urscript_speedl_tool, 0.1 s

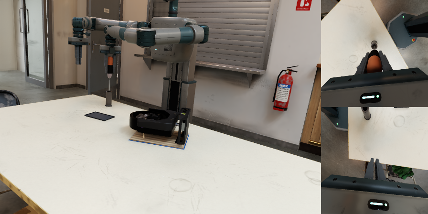R -542 208 1771, 0 100 0, -60 0 -80, 7. L -315 240 1700, 0 100 1, 90 0 44, 35. Base. Camera 475, 2 26 97, 100 -8 0

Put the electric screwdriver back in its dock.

speedl(in_tool([0.000, 0.000, 0.000, 0.00, 0.00, 0.00]), a=5) # right
rq_move(238) # right
speedl(in_tool([-0.002, 0.006, 0.138, 0.00, 0.00, 0.00]), a=5) # left
rq_move(204) # left
set_base([0.000, 0.000, 0.00])
